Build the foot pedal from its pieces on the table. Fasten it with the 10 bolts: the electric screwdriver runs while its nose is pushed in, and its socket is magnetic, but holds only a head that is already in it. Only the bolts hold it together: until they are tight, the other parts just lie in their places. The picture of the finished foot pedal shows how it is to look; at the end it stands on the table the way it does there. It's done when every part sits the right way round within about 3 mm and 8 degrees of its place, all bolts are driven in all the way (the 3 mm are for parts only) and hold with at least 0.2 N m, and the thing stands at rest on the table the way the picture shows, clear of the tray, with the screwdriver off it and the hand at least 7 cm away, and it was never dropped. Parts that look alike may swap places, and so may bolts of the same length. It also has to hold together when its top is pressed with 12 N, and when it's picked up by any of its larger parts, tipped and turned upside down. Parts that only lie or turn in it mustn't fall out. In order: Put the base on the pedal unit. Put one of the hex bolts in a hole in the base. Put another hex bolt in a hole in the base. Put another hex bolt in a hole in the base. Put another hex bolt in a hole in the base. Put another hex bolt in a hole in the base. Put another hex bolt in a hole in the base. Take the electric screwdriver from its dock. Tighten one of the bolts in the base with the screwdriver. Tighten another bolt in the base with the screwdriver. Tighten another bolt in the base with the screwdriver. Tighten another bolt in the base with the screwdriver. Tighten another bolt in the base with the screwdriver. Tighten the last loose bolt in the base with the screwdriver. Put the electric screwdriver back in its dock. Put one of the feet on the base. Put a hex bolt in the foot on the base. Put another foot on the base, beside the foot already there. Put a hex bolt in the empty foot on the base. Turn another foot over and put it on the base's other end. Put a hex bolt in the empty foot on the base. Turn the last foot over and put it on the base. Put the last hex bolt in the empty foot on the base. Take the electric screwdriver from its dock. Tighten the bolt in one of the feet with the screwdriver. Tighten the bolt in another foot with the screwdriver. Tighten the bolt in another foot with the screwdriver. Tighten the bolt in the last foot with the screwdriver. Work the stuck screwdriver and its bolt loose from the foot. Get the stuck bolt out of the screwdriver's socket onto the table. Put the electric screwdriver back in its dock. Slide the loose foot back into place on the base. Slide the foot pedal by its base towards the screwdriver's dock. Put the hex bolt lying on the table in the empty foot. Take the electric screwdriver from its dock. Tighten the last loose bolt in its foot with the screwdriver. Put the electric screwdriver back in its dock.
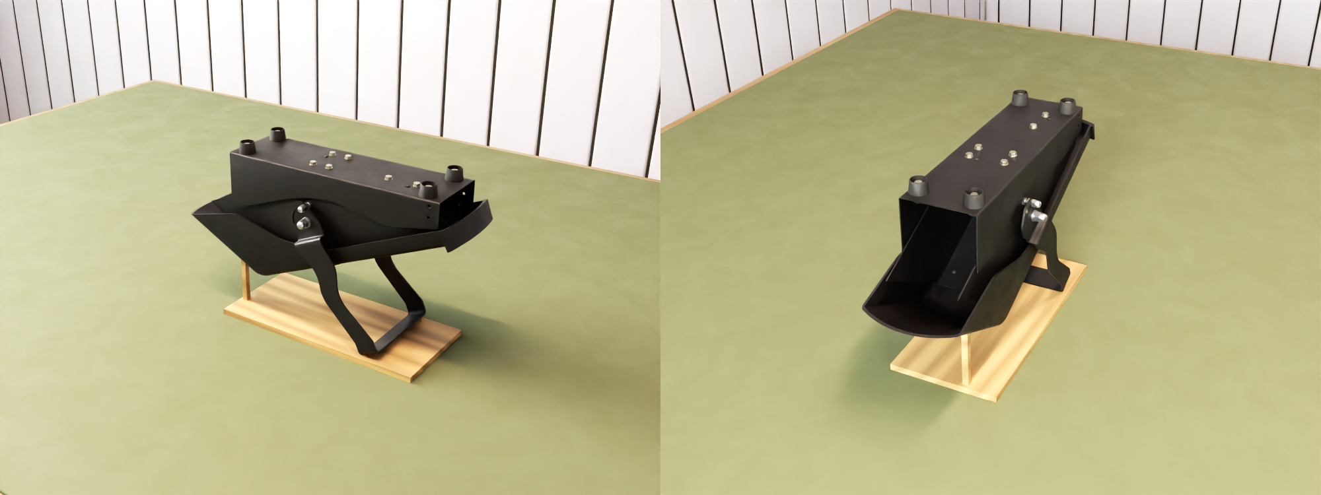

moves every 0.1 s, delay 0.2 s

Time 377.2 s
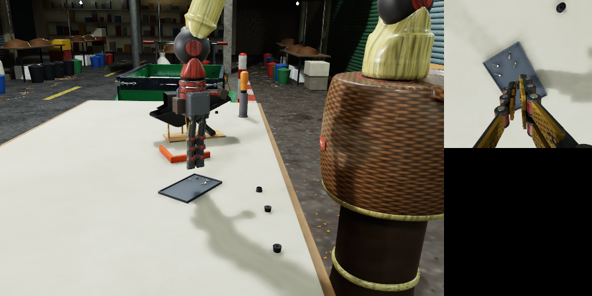C518 R481580471499600498547499412006e530417479

B500504500
R501498500 B500511500
B500517500
B500514500
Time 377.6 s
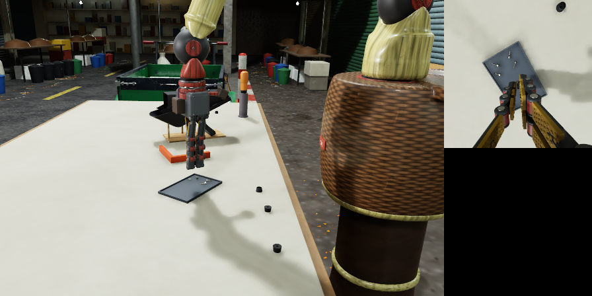C518 R481580470499600498547499412006e530417478

hold
hold
hold
hold
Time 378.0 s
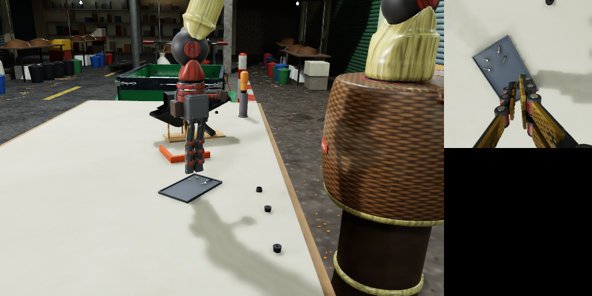C518 R481580464499600499547500412006e530417473

hold
hold
hold
hold
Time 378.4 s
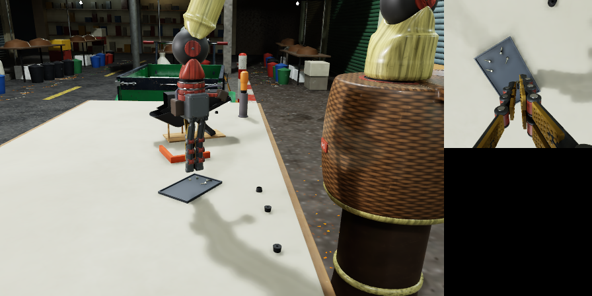C518 R481580466499600498547499412006e530417473

hold
hold
hold
hold
